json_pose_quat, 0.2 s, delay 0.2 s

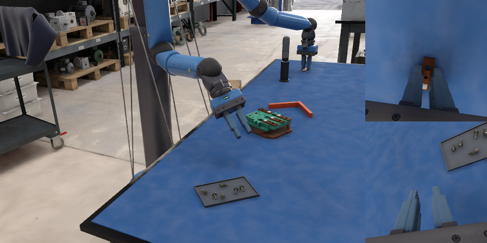R 500 -459 102, 63 -37 -68, -70 -65 -30, 22. L 454 614 13, 0 0 -100, -99 14 0, 16. Base. Camera 846 -1385 559, -47 79 -39, 87 49 -6
{"right": {"position": [0.500, -0.459, 0.102], "rotation": [0.021, 0.818, -0.416, 0.397], "gripper": 0.022}, "left": {"position": [0.454, 0.614, 0.013], "rotation": [0.002, 0.658, -0.753, -0.001], "gripper": 0.016}, "base": [0.000, 0.000, 0.000]}

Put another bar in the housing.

{"left": {"position": [0.463, 0.609, 0.026], "rotation": [-0.022, 0.651, -0.759, 0.001], "gripper": 0.000}}
